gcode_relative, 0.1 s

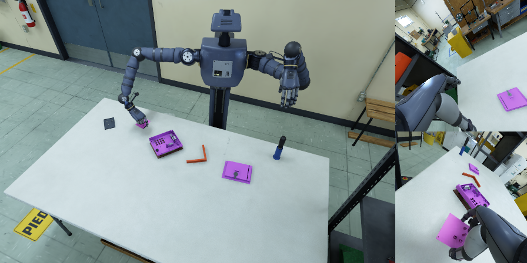R 295 -540 835, -8 3 -100, 47 88 -1, 46, tips 15 4 124, 15 86 126, 7 45 64, -10 42 57, -21 41 52. L 554 287 1318, 0 0 -100, -100 0 0, 96, tips 15 12 123, 21 -106 124, 4 -106 125, -13 -107 122, -28 -104 102. Base. Camera 1526 -25 2042, -70 -7 -71, -10 100 0

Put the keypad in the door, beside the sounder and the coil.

T1 G91 G1 X6.4 Y2.8 Z1.1 A0.3 B0.1 C-4.2 S31.4
